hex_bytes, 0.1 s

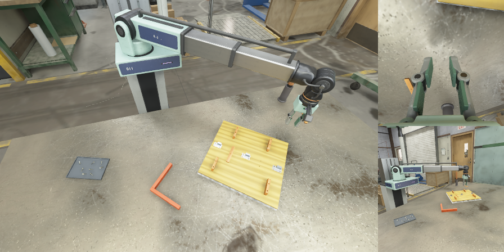R 473 600 515, -1 100 1, -95 -1 31, 28. Base. Camera 670, -1 77 64, 100 1 0

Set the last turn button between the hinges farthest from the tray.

72E74F82381480B7CCB5D800800800
